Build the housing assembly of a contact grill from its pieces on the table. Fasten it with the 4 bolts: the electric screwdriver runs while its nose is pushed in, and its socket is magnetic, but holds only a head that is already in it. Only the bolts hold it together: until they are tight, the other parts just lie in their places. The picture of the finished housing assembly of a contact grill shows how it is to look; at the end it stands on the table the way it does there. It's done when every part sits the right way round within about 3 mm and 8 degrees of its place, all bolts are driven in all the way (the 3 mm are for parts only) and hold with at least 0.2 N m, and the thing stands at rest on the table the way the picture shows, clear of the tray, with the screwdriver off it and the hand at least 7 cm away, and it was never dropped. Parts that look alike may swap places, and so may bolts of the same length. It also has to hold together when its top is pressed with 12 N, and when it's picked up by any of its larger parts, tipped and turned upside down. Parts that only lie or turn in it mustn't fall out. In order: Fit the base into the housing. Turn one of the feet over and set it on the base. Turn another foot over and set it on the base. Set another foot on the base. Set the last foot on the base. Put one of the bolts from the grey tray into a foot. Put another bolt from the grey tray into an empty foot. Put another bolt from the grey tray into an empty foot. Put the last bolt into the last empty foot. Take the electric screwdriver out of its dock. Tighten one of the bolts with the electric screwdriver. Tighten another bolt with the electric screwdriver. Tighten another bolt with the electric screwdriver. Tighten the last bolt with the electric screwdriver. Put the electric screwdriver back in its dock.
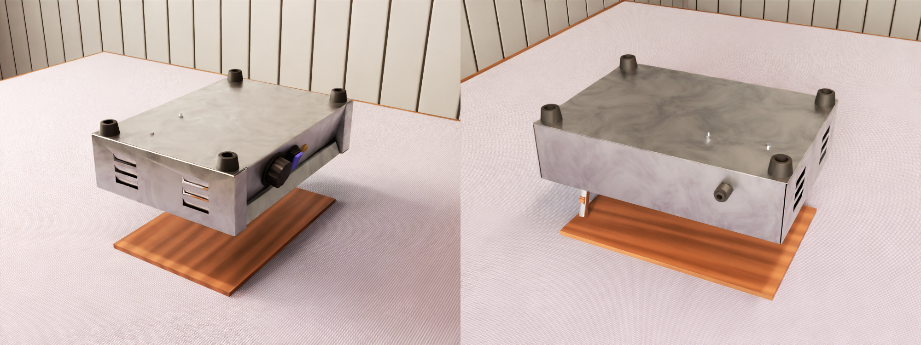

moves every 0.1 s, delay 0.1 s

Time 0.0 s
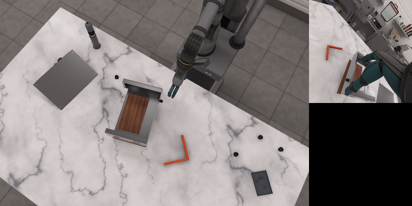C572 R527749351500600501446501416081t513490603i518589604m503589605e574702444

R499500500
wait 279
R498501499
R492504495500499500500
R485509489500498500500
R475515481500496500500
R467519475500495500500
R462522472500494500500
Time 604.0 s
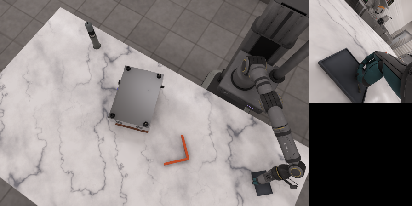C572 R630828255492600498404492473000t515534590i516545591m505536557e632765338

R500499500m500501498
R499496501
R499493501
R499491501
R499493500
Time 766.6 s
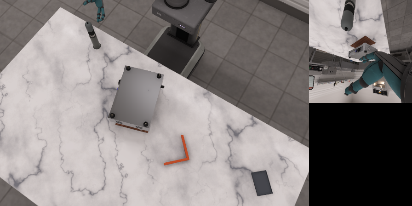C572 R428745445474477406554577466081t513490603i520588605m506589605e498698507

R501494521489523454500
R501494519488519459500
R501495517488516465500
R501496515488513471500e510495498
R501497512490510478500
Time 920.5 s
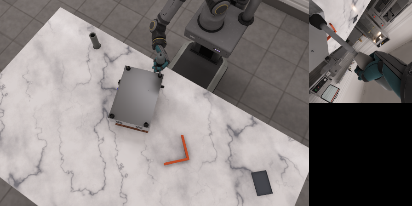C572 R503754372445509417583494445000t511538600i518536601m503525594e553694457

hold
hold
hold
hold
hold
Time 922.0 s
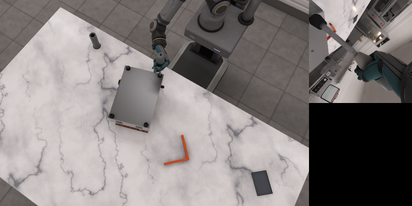C572 R503754372445509417583494445000t511538600i518536601m503525594e553694457

hold
hold
hold
hold
hold
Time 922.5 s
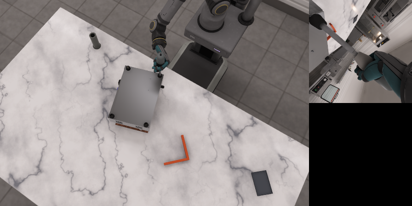C572 R503754372445509417583494445000t511538600i518536601m503525594e553694457

hold
hold
hold
hold
hold
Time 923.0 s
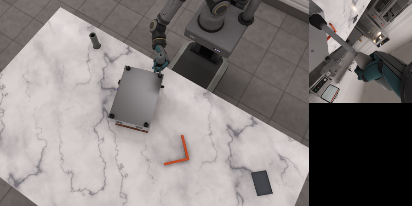C572 R503754372445509417583494445000t511538600i518536601m503525594e553694457

hold
hold
hold
hold
hold
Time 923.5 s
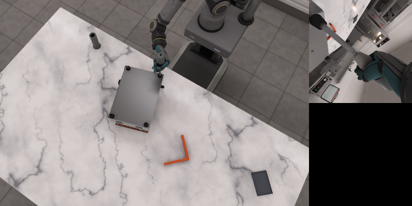C572 R503754372445509417583494445000t511538600i518536601m503525594e553694457

hold
hold
hold
hold
hold
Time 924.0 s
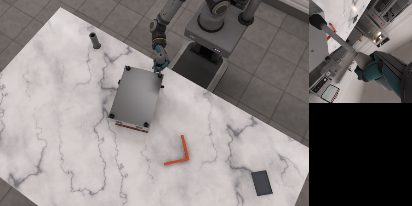C572 R503754372445509417583494445000t511538600i518536601m503525594e553694457

hold
hold
hold
hold
hold
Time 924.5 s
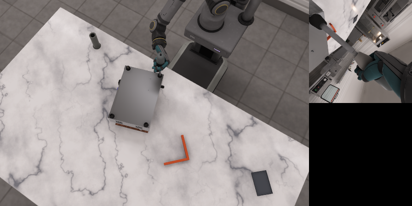C572 R503754372445509417583494445000t511538600i518536601m503525594e553694457

hold
hold
hold
hold
R499502499
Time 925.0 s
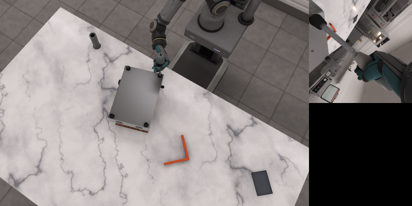C572 R503754372445509417583494445000t511538600i518536601m503525594e553694457

Ri496487492
R499501499
R499501500
R500500500
R500500500
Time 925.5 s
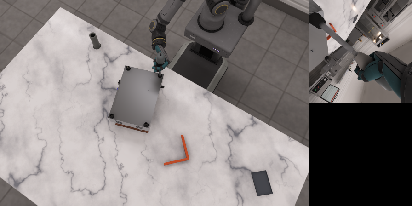C572 R503754372445509417583494445000t511538600i518536601m503525594e553694457

hold
hold
hold
hold
hold
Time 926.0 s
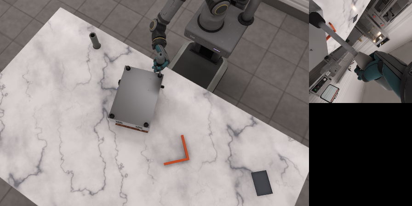C572 R503753372445509417583494445000t511538600i518536601m503525594e553694457

hold
hold
hold
hold
hold
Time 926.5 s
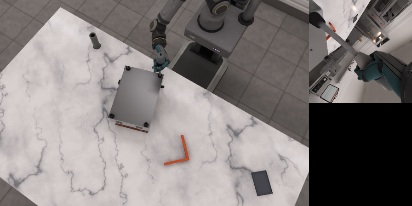C572 R503753372445509417583494445000t511538600i518536601m503525594e553694457

hold
hold
hold
hold
R499503500
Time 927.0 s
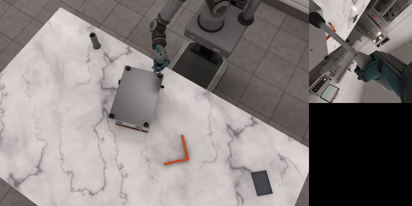C572 R503754372445509417583494445000t511538600i518536601m503525594e553694457

hold
R499504500
hold
R499504499i496489493
Ri497489494
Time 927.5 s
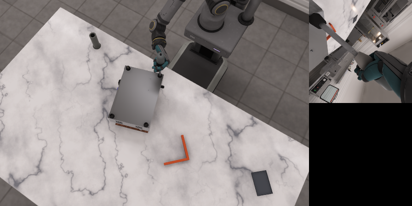C572 R503754372446509416584494445000t511538600i518536601m503524594e553694457

hold
hold
R499503500i496486492
Ri496485491
hold
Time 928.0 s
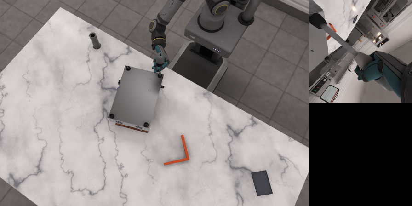C572 R503754372446509416583494445000t511539600i518537602m503524594e553695457

R499504499i496488493
hold
hold
R500504500
hold
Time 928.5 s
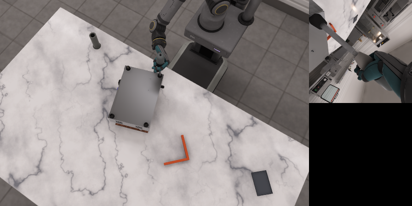C572 R503754372445509417583494445000t511538600i519537602m503524594e553695457

hold
hold
R499505499
hold
hold
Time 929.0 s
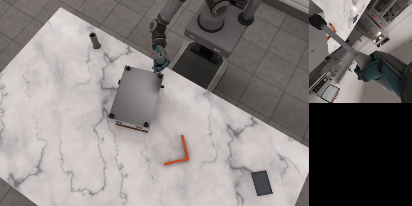C572 R503755372445509417583494445000t511538600i519537602m503524594e553694457

Ri496489493
hold
hold
Ri496487492
hold
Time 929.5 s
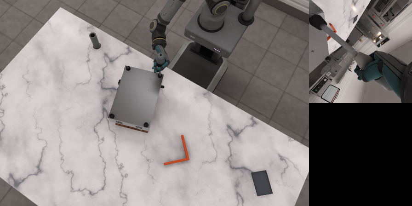C572 R503755372445509417583494445000t511539600i518536601m503525594e553694457

hold
Ri496486492
hold
Ri496486491
Ri496488493
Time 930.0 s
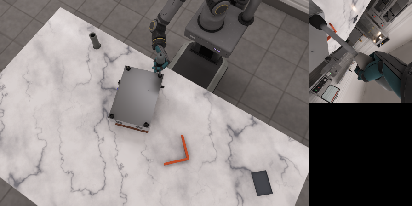C572 R503755372445509417583494445000t511538600i518536602m503524594e553694457

hold
hold
hold
Ri496489493
hold
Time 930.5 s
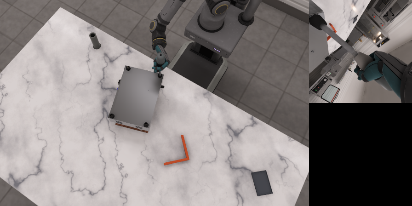C572 R503755372445509417583494445000t511539600i519536602m503524594e553694457

hold
Ri496487492
hold
hold
Ri496486492
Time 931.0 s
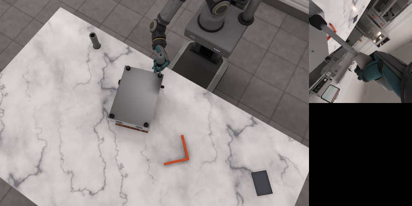C572 R503755372445509417583494445000t511539600i518536601m503524594e553694457

hold
Ri496486491
Ri496488492
hold
Ri496488493
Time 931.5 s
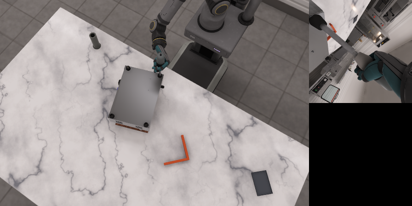C572 R503755372445509417583494445000t511539600i518536601m503524594e553694457

hold
hold
hold
hold
hold
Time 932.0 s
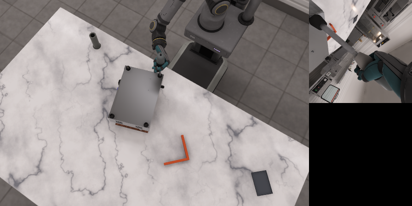C572 R503755372445509417583494445000t511539600i518536601m503524594e553694457

hold
hold
hold
hold
hold
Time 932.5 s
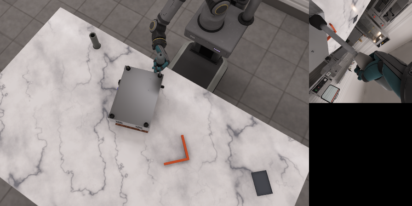C572 R503755372445509417583494445000t511539600i518536601m503524594e553694457

hold
hold
hold
hold
hold
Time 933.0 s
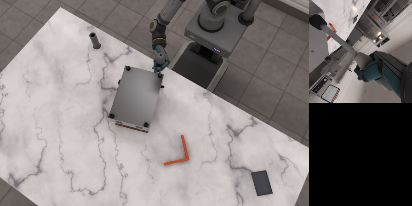C572 R503755372445509417583494445000t511539600i518536601m503524594e553694457

Rm499498498
hold
hold
Rm500497498
hold
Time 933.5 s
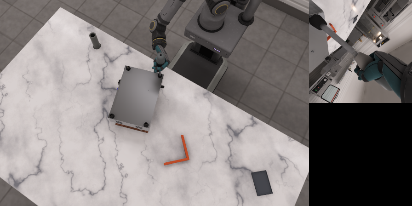C572 R503755372445509417583494445000t511539600i518536601m502525594e553694457

hold
hold
hold
Rm499498499
hold
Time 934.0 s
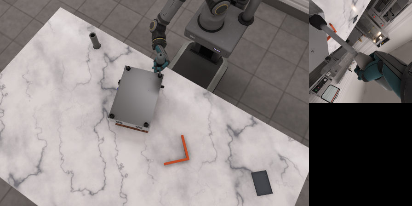C572 R503755372445509417583494445000t511539600i518536601m503525594e553694457

hold
Ri496487492m499497497
hold
Ri496486491
Rm500497498
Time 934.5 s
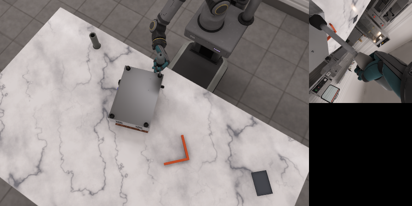C572 R503755372445509417583494445000t511539600i518536601m502525594e553695457

Ri496486491
Ri496486491
hold
hold
Rm499498498
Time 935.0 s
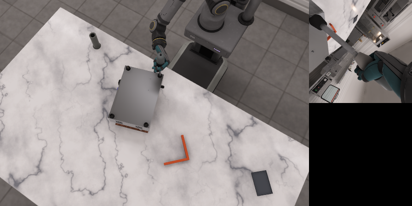C572 R503755372445509417583494445000t511539600i518536601m503524594e553694457

hold
hold
Rm500497498
hold
R499502500
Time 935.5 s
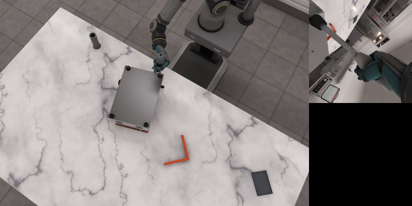C572 R503755372445509417583494445000t511539600i518536601m503525594e553695457

R499498500m499498499
R499490500
R499482499
R497477500499501501500m500497497
R495476502499501501500
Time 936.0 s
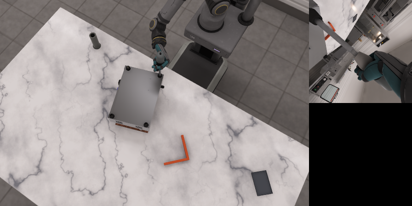C572 R502750372445509417583494445000t511539600i518536601m502525594e555694457

R487481506499503501500
R476489512499505500500m499498499
R467495516500507500500
R462500519500507500500
R460501520500508500500m500497498
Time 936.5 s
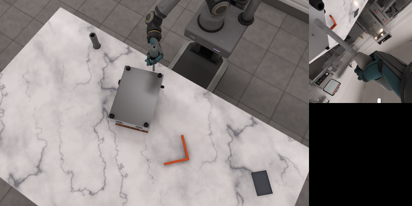C572 R493744377440507421579494439000t511539600i518536601m502525594e556693459

R459501520500508500500
R459501519500509500500
R460501519500508500500
R462503518500508500500
R464505518500508500500
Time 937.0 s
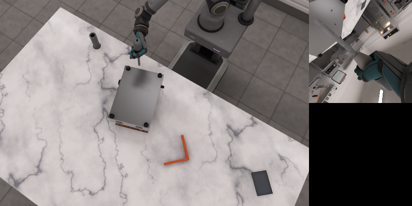C572 R474745386430506429571494430000t511539600i518536601m503524594e549696460

R472507514500506500500
R482508509500504500500
R492507504
hold
R500501500
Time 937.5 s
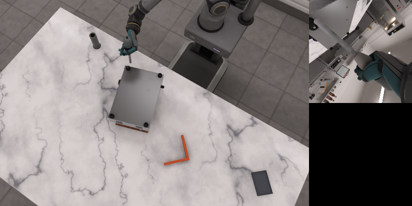C572 R464748391426506433566494425000t511539600i518536601m503524594e543700460

Ri496487492
hold
R500499500501500499500
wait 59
Rt504512496
hold
hold
Ri497488493
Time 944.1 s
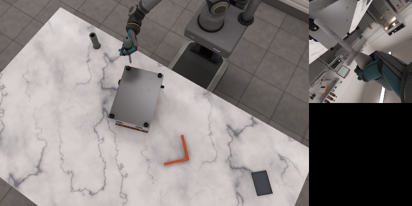C572 R464749391425506434566494425000t511538600i518536601m503525594e543700460

Ri497489494
Ri497488493
Rt505512495i496487492
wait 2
Ri497489494
hold
Ri496488493
Rt504511496i496486491
hold
Ri496488493
Ri496488493
hold
Ri497489494
hold
Ri496488493
Ri496486491
hold
Ri496488493
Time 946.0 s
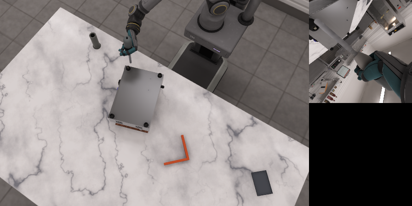C572 R464749391425506434566494425000t511539600i518536601m503525594e543700460

hold
hold
Ri497489494
hold
Ri496488493
Ri496485491
hold
Ri496488493
hold
hold
Ri496489493
hold
Ri496488493
hold
Ri496487493
Ri496487492
Ri496486491
Ri496487492
Ri496487492
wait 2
Ri496488493
hold
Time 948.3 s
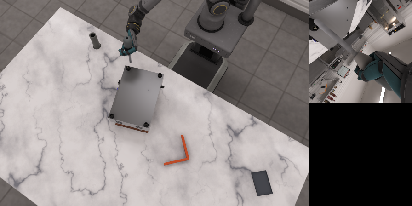C572 R464749391425506434566494425000t511539600i518536601m503525594e543700460

R499500499
R496500497499500499500i496488493
R492500494498500498500
R490500492498500497500
R489500491498500497500
R492501493
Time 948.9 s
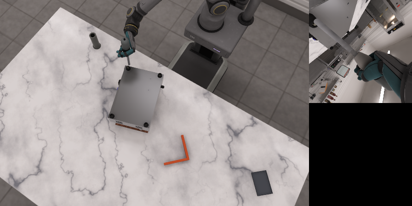C572 R461749389426507433566491425000t511539600i518537601m503525594e541701459

R495502495499501499500
R498501498
hold
Rm499498498
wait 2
Rm500497498
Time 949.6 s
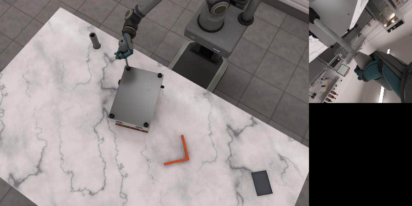C572 R459750387425506434565489425000t511539600i518537601m503525594e539703459

hold
hold
hold
Rm499498499
hold
Rm499498498
Rm499497497
hold
Rm500497498
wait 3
Rm499498499
hold
R500500500
R500500499m500497497
hold
R501500499
Rm500498499
R500500500
R500500500
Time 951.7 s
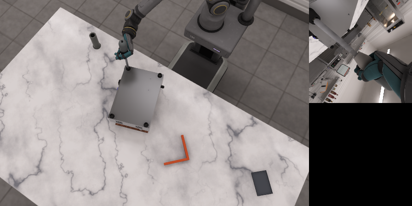C572 R460750387425506434565489425000t511539600i518537601m503525594e539703459

R500501500
hold
R500500500
hold
R500500500
hold
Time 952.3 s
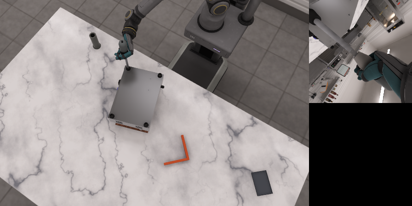C572 R460751387425506434565489425000t511539600i518537601m503525594e538704459

hold
hold
hold
Re498501504
hold
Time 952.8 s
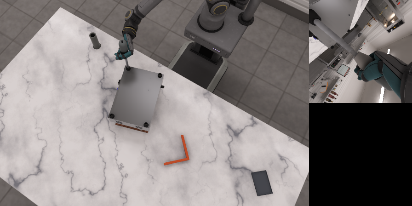C572 R460751387425506434565489425000t511539600i518537601m503525594e538704459

Ri496487492
Ri496488493
Ri496487492
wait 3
Ri496487492
hold
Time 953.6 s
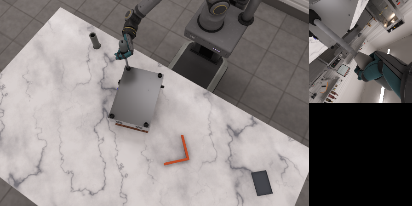C572 R460751387425507434565489425000t511539600i518536601m503525594e538704460

hold
Rt505512495
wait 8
R500499500
hold
R500498499501500500500
R500498498502499500500
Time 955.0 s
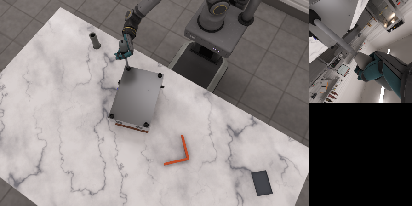C572 R460751387425507434565489425000t511539600i518536601m503525594e538704460

R500498497t504511496
R500499497503499501500
R500499496503500501500
R500499497503500501500
hold
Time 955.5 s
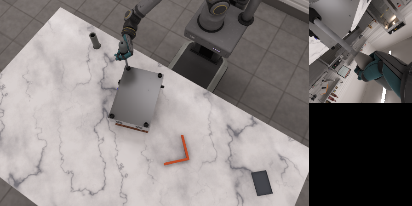C572 R460750386426508433566492425000t511539600i518536601m503525594e538703459

hold
hold
hold
hold
hold
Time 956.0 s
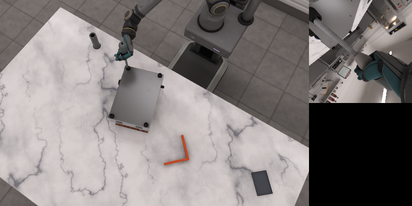C572 R459750385426508434566494425000t511539600i518536601m503525594e539703459

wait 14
R501498499
hold
hold
R500499500
hold
